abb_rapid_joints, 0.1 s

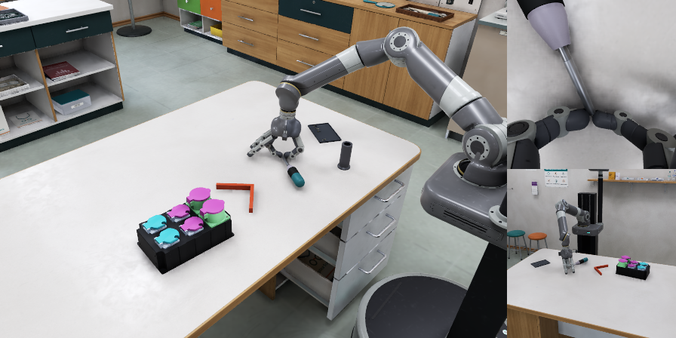R joints 18 61 40 78 -57 64 -21, 717 82 3, 1 5 -100, 85 53 4, 3, tips 0 -15 157, 30 124 157, 0 11 159, -30 123 158. Torso joints 680. Base. Camera -129 1197 915, 55 -61 -57, -74 -67 1
MoveAbsJ [18.2,60.7,40.2,77.6,-56.9,64.1,-20.6], vmax, fine, tool0;
g_MoveTo 2.7;
Set_thumb [0.0,-14.8,156.8];
Set_index [30.3,124.3,157.2];
Set_middle [0.0,11.2,158.8];
Set_ring [-30.3,123.3,157.9];
Set_torso [679.8];
Set_base [0.0,0.0,0.0];

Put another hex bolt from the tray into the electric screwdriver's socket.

MoveAbsJ [18.2,60.8,40.3,77.7,-56.9,63.8,-20.5], vmax, fine, tool0;
g_MoveTo 0.0;
Set_thumb [0.0,-4.8,150.8];
Set_index [30.3,117.8,162.5];
Set_middle [0.0,-3.6,150.1];
Set_ring [-30.3,115.3,163.9];
